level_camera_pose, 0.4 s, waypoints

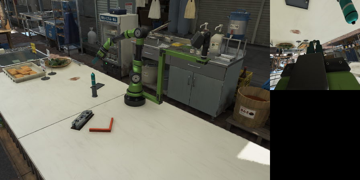R -334 532 1577, -65 76 4, -5 0 -100, 10. Camera 785, 0 45 89, 100 -1 0
R417633644435576504495500400010

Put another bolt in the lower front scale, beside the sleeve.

R414631607452587492516500401000
